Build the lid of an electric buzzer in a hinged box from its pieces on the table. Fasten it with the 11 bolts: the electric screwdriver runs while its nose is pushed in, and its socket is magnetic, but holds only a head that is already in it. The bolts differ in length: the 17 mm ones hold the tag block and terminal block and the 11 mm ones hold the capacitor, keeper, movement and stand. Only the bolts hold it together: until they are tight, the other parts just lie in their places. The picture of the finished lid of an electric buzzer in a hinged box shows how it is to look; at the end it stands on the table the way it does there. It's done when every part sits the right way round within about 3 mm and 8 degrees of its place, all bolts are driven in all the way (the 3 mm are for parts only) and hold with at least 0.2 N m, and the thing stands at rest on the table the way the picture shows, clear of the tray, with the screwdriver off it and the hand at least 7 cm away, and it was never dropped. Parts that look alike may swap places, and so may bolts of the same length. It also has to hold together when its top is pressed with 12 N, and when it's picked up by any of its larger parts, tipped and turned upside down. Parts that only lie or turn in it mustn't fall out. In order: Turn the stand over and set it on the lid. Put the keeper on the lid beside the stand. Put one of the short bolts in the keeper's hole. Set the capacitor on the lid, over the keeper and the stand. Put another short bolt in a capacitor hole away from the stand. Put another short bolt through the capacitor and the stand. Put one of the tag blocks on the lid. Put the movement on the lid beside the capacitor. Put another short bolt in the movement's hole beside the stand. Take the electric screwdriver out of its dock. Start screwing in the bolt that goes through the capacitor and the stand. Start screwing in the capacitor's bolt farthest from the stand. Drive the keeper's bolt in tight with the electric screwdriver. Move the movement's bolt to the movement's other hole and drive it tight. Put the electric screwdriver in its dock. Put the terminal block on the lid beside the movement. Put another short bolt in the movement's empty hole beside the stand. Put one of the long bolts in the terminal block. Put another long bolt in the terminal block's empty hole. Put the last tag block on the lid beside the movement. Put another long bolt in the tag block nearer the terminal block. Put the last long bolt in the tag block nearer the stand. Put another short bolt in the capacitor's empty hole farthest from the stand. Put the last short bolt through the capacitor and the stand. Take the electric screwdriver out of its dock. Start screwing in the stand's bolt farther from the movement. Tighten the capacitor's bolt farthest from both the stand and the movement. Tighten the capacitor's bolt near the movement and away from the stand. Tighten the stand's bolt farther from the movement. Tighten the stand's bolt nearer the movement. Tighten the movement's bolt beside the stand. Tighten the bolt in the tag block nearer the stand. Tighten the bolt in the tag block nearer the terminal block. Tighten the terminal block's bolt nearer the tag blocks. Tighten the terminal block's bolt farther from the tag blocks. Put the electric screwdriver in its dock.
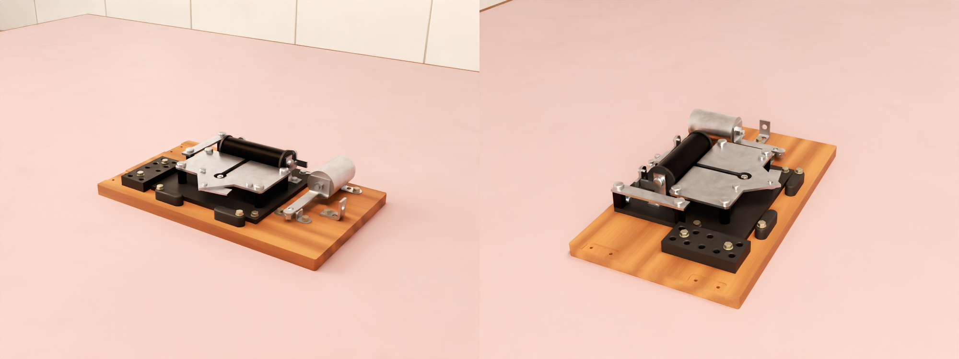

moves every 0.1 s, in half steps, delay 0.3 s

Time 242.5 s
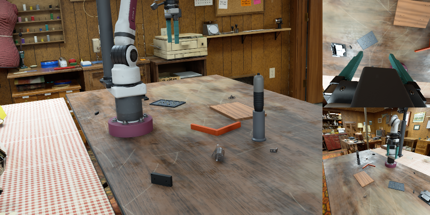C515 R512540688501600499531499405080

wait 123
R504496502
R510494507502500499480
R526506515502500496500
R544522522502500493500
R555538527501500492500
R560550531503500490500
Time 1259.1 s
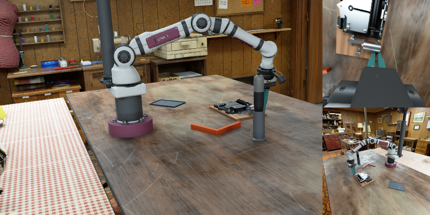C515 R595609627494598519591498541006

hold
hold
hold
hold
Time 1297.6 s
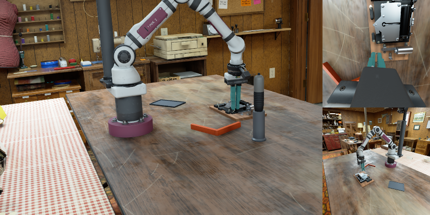C515 R568604622499599515599498517006

hold
hold
hold
hold
hold
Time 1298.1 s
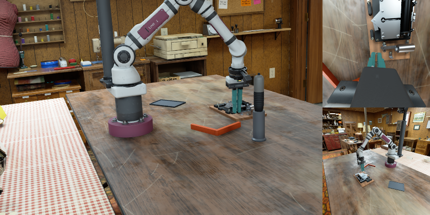C515 R569607621500599516599497516006

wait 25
R503500500
R507498502
R515498507
R527502510
R531504512
R524506509
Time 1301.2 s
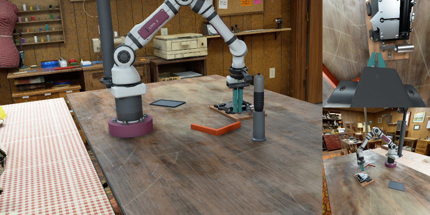C515 R569606621500599516599497516006

R515506504
R506504501
hold
hold
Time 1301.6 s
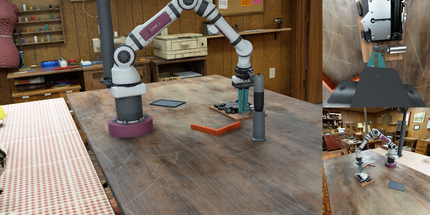C515 R575607623500599516599498516006

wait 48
R499498498
hold
R500502500
R500504500
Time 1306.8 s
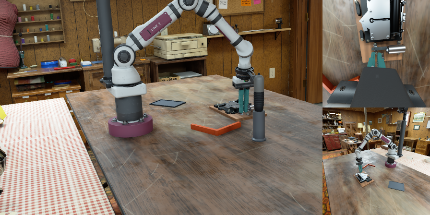C515 R575608623500599516599497516006

R499506498
R499508498
hold
hold
